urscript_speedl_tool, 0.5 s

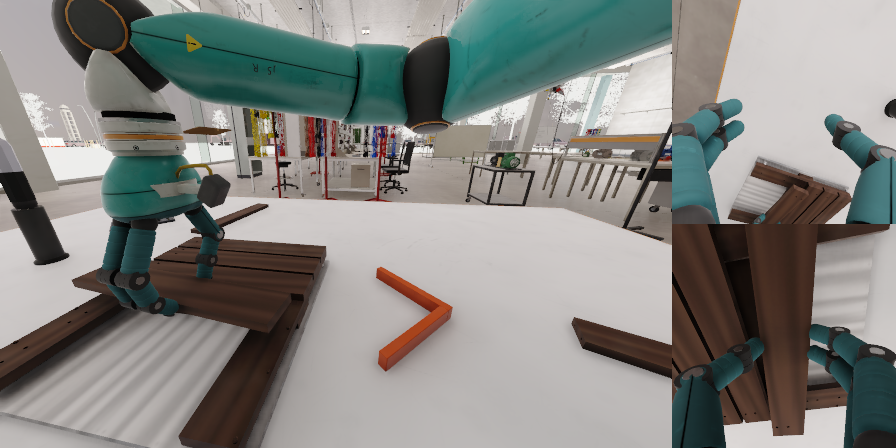R -178 157 224, 0 100 -1, -27 -1 -96, 40, tips 0 -28 144, 12 30 146, -12 30 146. L -576 62 152, 0 100 0, -23 0 97, 79, tips 0 49 145, 12 -48 147, -12 -48 146. Base. Head -30 20. Camera 230, 0 34 94, 100 0 0

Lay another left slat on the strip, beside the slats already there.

speedl(in_tool([0.002, -0.001, 0.048, 0.00, 0.00, -0.02]), a=5) # right
rq_move(203) # right
set_thumb([0.000, 0.000, 0.000]) # right
set_index([0.000, 0.000, 0.000]) # right
set_middle([0.000, 0.000, 0.000]) # right
speedl(in_tool([0.000, 0.000, 0.000, 0.00, 0.00, 0.00]), a=5) # left
rq_move(93) # left
set_thumb([0.000, 0.000, 0.000]) # left
set_index([0.000, 0.000, 0.000]) # left
set_middle([0.000, 0.000, 0.000]) # left
set_base([0.000, 0.000, 0.000])
set_head([0.00, 0.00])
